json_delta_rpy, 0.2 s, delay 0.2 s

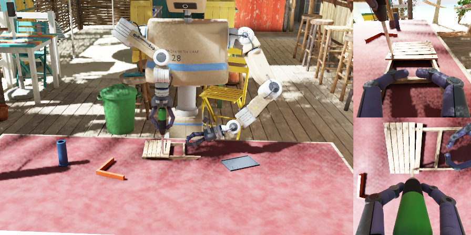R 395 -96 164, 3 0 -100, 0 100 0, 28, tips 0 -22 145, 0 23 146. L 321 7 54, 5 -94 -34, -100 -5 0, 12, tips 0 15 130, 0 -14 131. Base. Camera 1936 49 828, -93 -5 -37, -5 100 0

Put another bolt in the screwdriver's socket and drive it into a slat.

{"right": {"position": {"x": -0.4, "y": 0.6, "z": -2.4}, "grip": 0.10}, "left": {"grip": 0.09}}
